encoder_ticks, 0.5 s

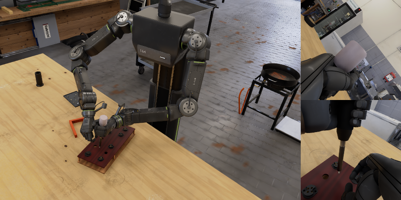R joints 46 36 -76 89 42 -36 53, 528 -62 854, -10 36 -93, 97 26 0, 2, tips 15 29 90, 15 50 92, 6 37 62, -8 34 55, -18 33 50. L joints 26 13 -60 81 -79 -42 -155, 583 -40 996, 62 -76 19, -78 -63 4, 0, tips 30 -55 85, 17 -30 59, 5 -29 59, -8 -25 55, -18 -24 54. Torso joints 818. Base. Camera 1280 594 1787, -73 -37 -57, -50 86 8
2566,2462,1188,3066,2522,1644,2652,2,15,29,90,15,50,92,6,37,62,-8,34,55,-18,33,50,2340,2196,1364,2972,1153,1570,283,0,30,-55,85,17,-30,59,5,-29,59,-8,-25,55,-18,-24,54,818,0,0,2048

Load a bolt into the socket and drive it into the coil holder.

2620,2404,1104,2766,2891,1814,2288,2,15,29,90,15,50,92,6,37,62,-8,34,55,-18,33,50,2461,2123,1299,2779,1074,1665,352,0,29,-59,83,18,-40,47,4,-38,48,-8,-35,44,-18,-33,37,818,0,0,2048
